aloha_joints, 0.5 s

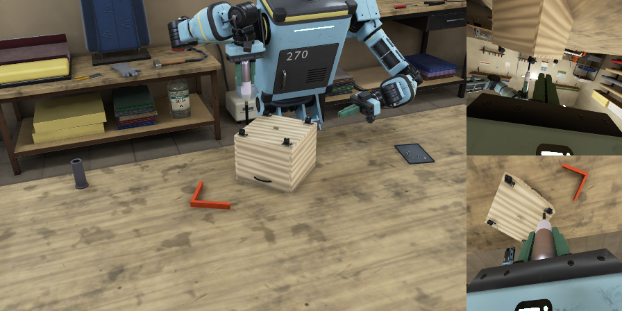R joints 130 63 -88 97 101 -107 33, 472 -390 1128, 0 0 -100, 5 -100 0, 32. L joints 60 27 -52 98 104 -38 124, 494 -44 963, 13 -98 -16, 99 13 -1, 2. Torso joints 447. Base. Camera 1840 -810 1622, -85 23 -47, 28 96 -5
[1.055, 0.472, -0.906, 1.718, 1.813, -0.664, 2.157, 0.02, 2.270, 1.104, -1.529, 1.691, 1.764, -1.873, 0.574, 0.29, 0.447, 0.000, 0.000, 0.000]

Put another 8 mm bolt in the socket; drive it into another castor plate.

[1.045, 0.468, -0.904, 1.708, 1.820, -0.665, 2.141, 0.00, 2.282, 0.915, -1.491, 1.690, 1.828, -1.884, 0.795, 0.00, 0.450, 0.000, 0.000, 0.000]
